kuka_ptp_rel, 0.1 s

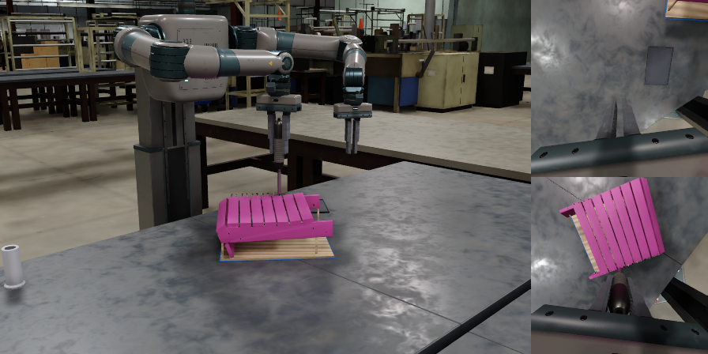R joints 85 20 -92 105 84 -88 -27, 550 -22 246, 0 0 -100, -92 -38 0, 30. L joints 82 65 -100 116 79 -76 24, 505 379 181, 0 0 -100, -48 -88 0, 12. Torso joints 806. Base. Camera 1766 -1172 582, -72 65 -24, 67 74 -1

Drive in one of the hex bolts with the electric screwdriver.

R: PTP_REL {A1 -0.05, A2 -0.01, A3 -0.02, A4 -0.02, A5 -0.05, A6 0.03, A7 -0.01}
R: GRIP(0.3)
